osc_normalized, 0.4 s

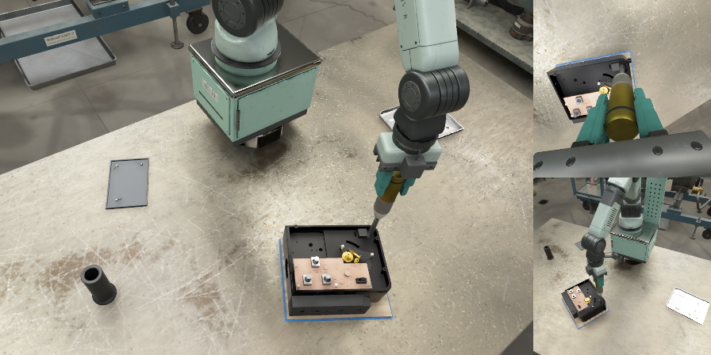R 465 -8 240, 6 2 -100, 52 85 5, 33. Camera 662 -489 829, -46 40 -80, 57 82 8

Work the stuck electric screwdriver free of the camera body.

[0.000, 0.000, 0.000, 0.000, 0.000, 0.000, 1.00]
